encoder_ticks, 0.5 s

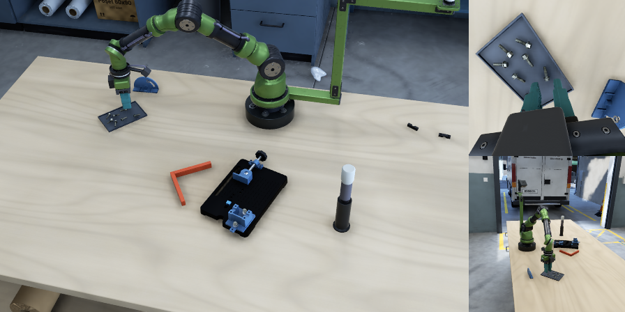R joints 64 46 -24 84 5 63 -45, 87 -495 40, 1 -3 -100, -91 -41 0, 23. Camera 1487 334 1287, -68 -22 -70, -26 97 -5
2782,2568,1776,3001,2104,2761,1533,23

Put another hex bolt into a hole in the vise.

2761,2596,1741,3007,2158,2743,1506,13
